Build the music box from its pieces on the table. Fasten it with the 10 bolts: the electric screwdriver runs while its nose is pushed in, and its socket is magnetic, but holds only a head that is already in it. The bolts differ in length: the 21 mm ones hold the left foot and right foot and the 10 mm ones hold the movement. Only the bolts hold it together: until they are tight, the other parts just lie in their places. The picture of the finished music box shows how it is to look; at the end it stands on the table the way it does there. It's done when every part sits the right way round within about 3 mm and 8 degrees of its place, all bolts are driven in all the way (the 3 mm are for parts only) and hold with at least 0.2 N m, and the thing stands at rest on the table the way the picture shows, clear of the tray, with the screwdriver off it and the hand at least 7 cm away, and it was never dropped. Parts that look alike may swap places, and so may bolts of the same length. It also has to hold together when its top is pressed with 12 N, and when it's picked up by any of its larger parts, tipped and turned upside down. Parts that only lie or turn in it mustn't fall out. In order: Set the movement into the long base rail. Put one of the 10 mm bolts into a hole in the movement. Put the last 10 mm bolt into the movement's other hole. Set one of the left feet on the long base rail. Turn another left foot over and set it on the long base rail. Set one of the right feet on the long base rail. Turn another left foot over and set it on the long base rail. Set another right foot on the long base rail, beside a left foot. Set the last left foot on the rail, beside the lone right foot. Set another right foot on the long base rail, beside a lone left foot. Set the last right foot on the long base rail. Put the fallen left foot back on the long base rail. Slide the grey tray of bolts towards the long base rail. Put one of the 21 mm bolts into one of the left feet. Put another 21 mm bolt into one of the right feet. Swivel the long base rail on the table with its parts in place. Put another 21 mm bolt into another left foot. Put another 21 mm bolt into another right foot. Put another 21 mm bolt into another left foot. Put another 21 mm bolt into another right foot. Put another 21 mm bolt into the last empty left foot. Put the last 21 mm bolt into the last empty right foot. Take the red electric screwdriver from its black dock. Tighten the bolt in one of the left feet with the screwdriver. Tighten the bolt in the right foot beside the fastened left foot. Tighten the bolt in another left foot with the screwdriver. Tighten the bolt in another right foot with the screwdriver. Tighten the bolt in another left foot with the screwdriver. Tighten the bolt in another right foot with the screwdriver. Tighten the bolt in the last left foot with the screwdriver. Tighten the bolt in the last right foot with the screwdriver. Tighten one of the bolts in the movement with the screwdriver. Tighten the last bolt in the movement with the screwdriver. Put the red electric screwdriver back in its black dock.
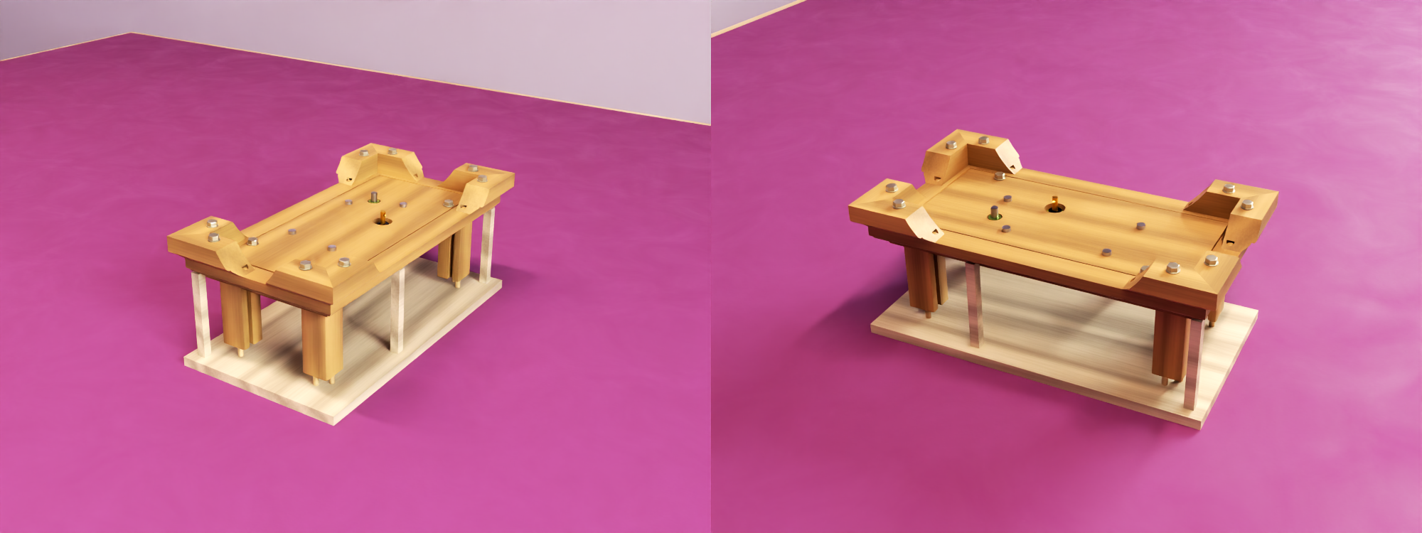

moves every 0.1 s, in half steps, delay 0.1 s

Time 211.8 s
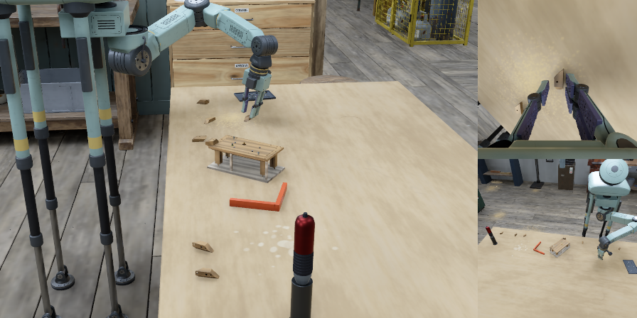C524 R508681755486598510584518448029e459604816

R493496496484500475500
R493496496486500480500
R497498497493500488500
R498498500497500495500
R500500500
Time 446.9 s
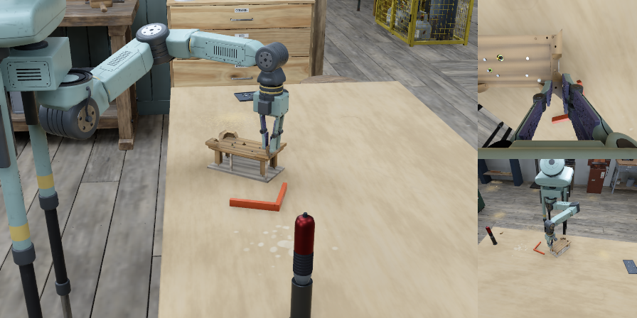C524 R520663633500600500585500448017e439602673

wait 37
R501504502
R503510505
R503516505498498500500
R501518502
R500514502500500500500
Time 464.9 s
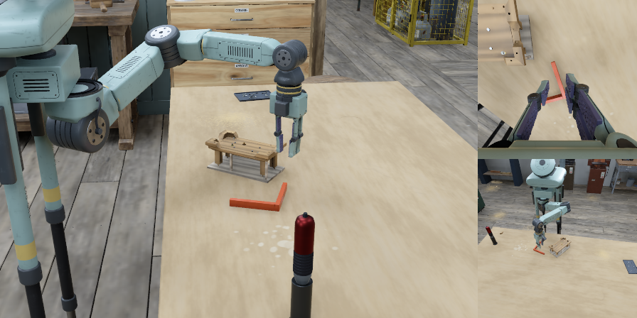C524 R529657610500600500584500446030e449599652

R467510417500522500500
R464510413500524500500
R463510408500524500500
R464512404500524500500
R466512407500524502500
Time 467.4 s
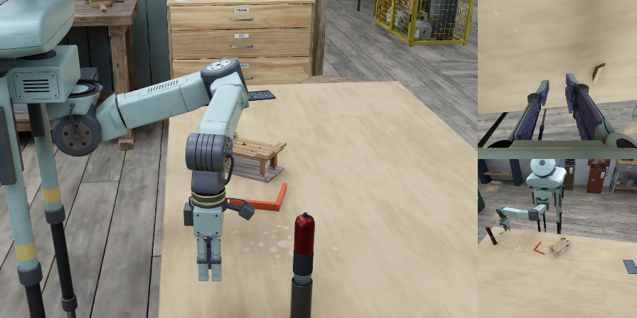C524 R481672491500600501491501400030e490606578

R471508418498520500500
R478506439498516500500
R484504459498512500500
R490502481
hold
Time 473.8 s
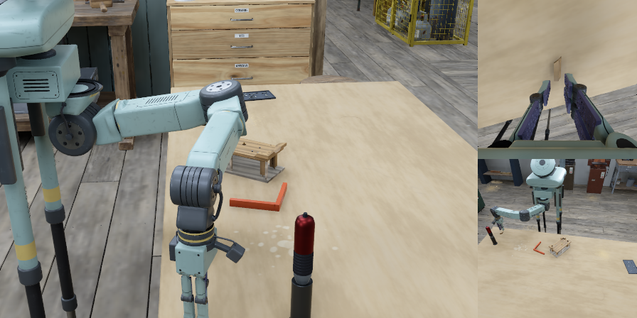C524 R480678472500600500473500404025e489611562

R525528492500502500500
R516526494500502500500
R509524496
R504520499
R502512500
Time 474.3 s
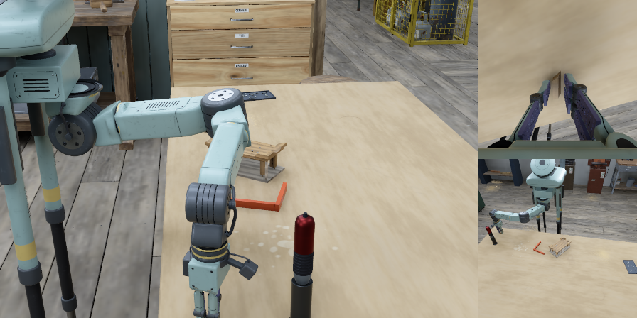C524 R484685471500600500471500404025e490615561

hold
hold
R500500500500500500488
hold
hold
hold
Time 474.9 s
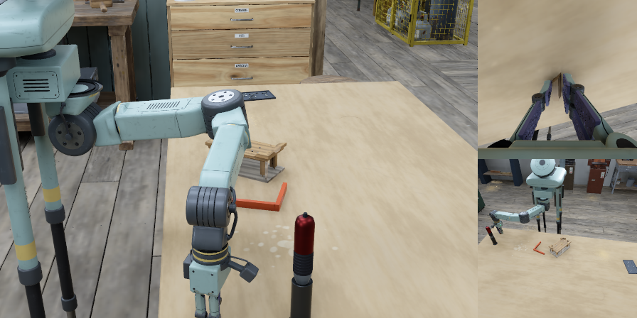C524 R484685471500600500471500404014e490615561

hold
R500500498507500498500
R499500496516500496500
R498500493522500493500
R498502493527502490500
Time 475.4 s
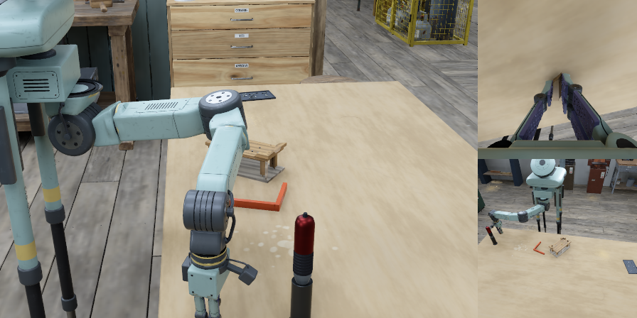C524 R484685470503600509472510405014e488614554

R498500493532502489500
R500500494532500489500
R500498494527500492500
R499498496522500493500
hold
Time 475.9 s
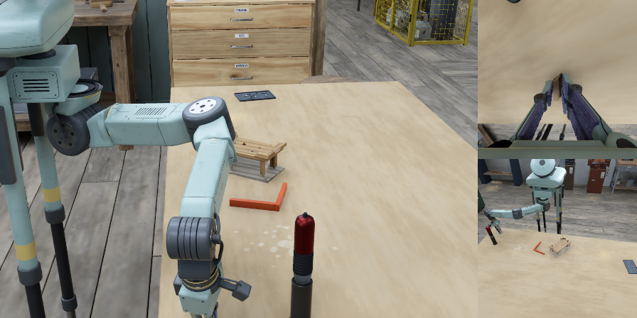C524 R483685469510594534473535411014e481613537

R499500498505500497504
R501498496504500499500
R498496493505500497500
R495496488
R495494488
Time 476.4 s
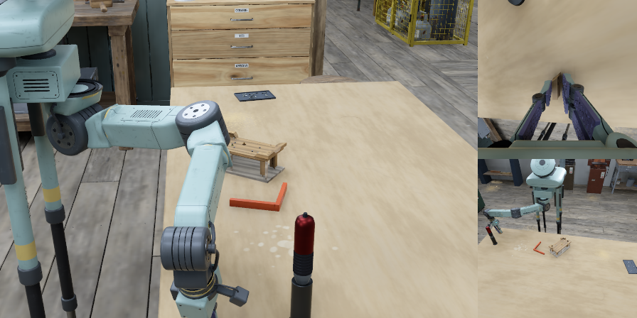C524 R483684467512592538474540412019e478613533

R499494489495500503500
R500496492489500503500
R501498494491500504500
R499498498
R498494500496500501500
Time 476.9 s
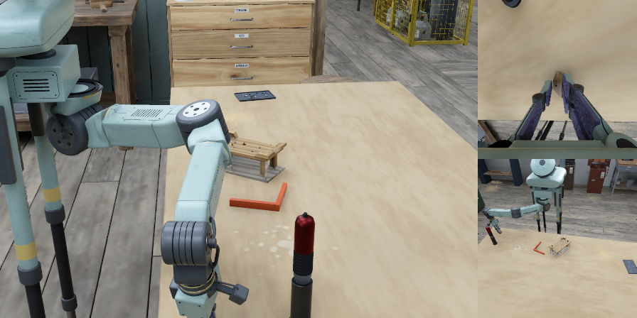C524 R482683465510594533473534410018e479613535

R498488501491500502511
R499486504482500506500
R496490507473500508500
R496492509469500509500
R494494507468500511500
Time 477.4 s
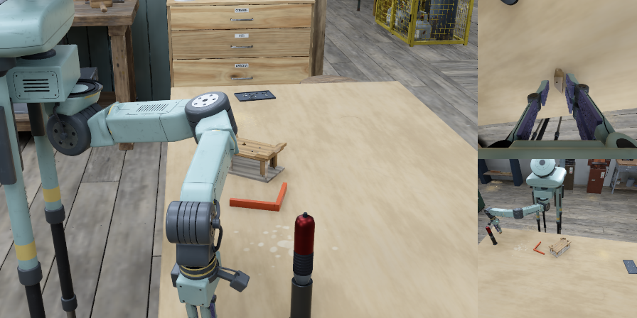C524 R482681467506599516471517406029e484611547

R495494505473500510500
R497496505480500507500
R497498503486500505500
R500500502
hold
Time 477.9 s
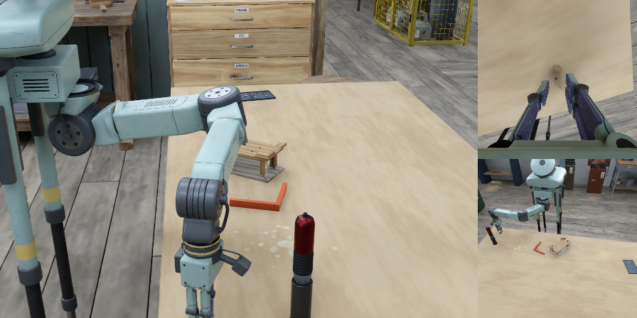C524 R481680468500600500471500404029e488612558

hold
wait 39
R502502500500500500503
R509510498500500500503
R514520495500500500495
R512524495
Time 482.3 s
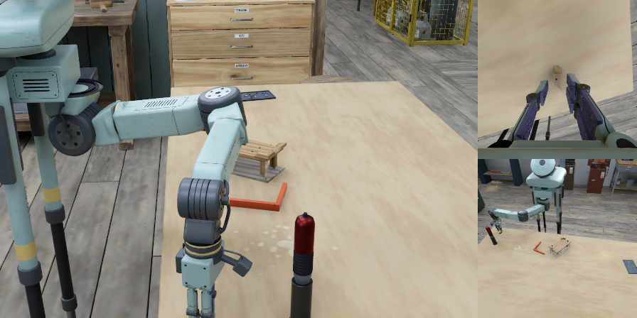C524 R482681467500600500471500404031e489613557

R507524498
R502516500
hold
hold
hold
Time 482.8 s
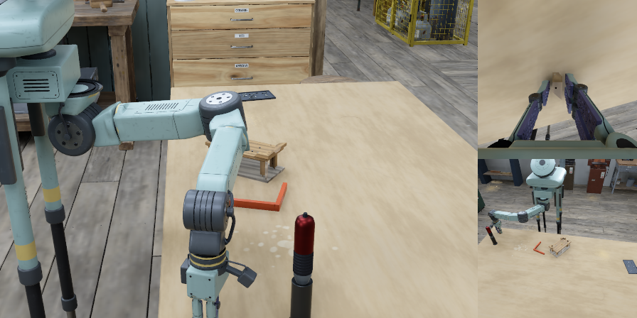C524 R483685467500600500471500404027e489615557

R500500500500498500473
hold
hold
hold
hold
hold
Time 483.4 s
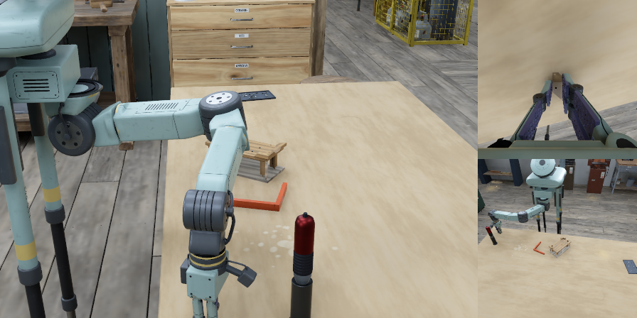C524 R483685467500600500472500404017e489615557

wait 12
R500498500
R500488500
R501476502
R505460520500492500500
R510450544500482500500
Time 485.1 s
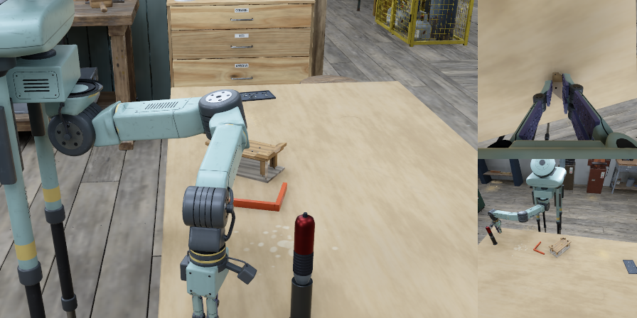C524 R483682467500600500472500404017e489613559

R513448569500470500500
R517454587502462500500
R521460590502460500500
R522460592501460502500
R525460591501460502500e492478589
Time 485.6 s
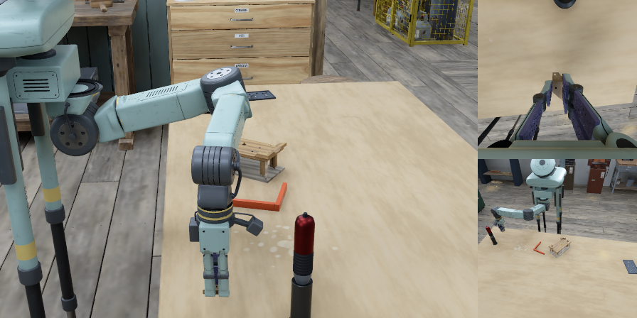C524 R488670487501600499501499400017e489603580

R526462591502458500500
R527462589502458500500
R525460591502458500500e483492584
R520460592501458502500e482508586
R518466593500458502500
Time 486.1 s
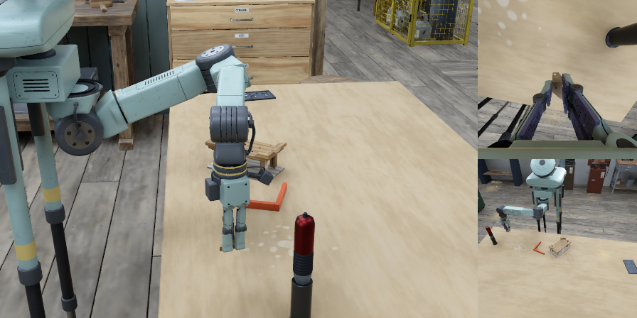C524 R494659511501600500538500407017e485600603

R518470593502458500500
R519472596502458500500e462486579
R520478600502458500500
R521484604502458500500
R519484604502456500500
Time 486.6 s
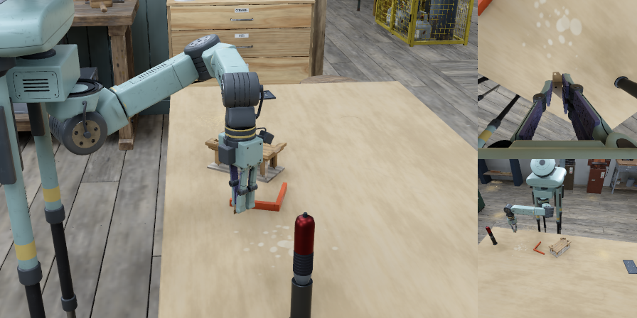C524 R499652536500600500570500428017e474597625

R519486604500456500500
R520492600500456500500
R523496597501456502500e448502557
R524500595501456502500
R525504599502456500500
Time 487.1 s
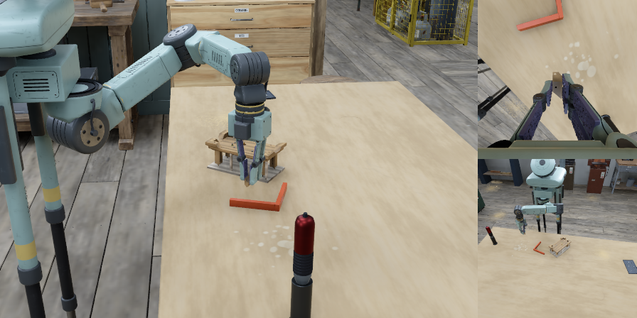C524 R505649562500600500592500461017e460596642

R526504601500456498500
R526504599500456498500
R525504597502456500500e455506532
R523506597502456500500
R522508594500456500500
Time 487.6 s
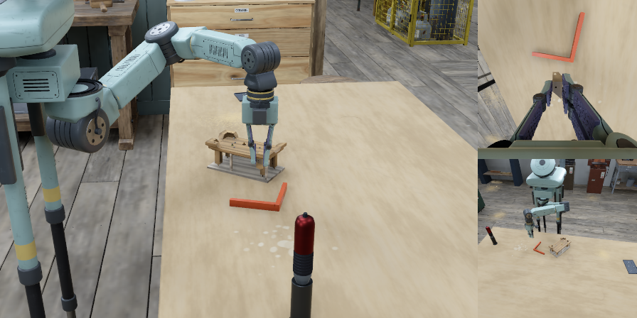C524 R511651588500600500600500501017e446597652

R523508597500456500500
R521512596502456500500
R521514596502456500500
R521516598502456499500
R521516596500458498500
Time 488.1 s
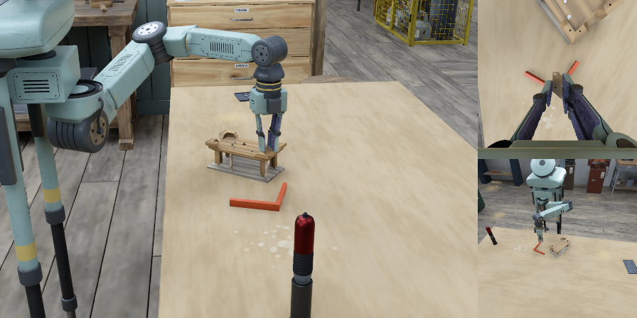C524 R517654613499600500592501540017e438598657

R521516596500458500500e486514513
R521516596500456500500
R521516596502456500500
R523514597502456499500
R522514592502460499500
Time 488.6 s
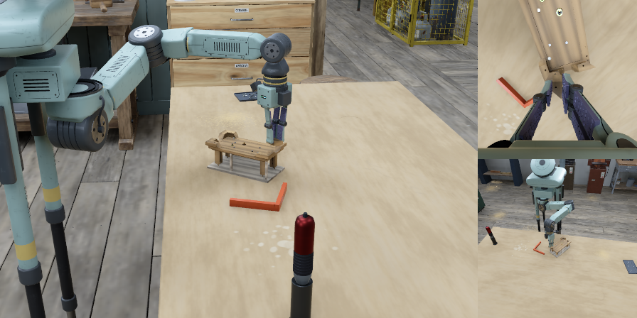C524 R523658639499600499569501572017e436601659

R518516583502464500500
R512520552500476500500
R505524520
R501516502502498499500
hold
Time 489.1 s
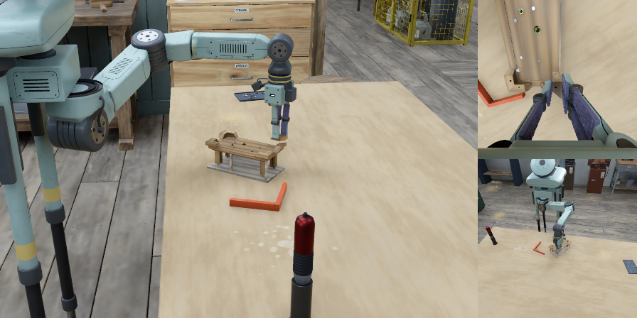C524 R527663653500600499552501586017e437604660

hold
R500500500
hold
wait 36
R498502501498500500500
R493506504496500499500
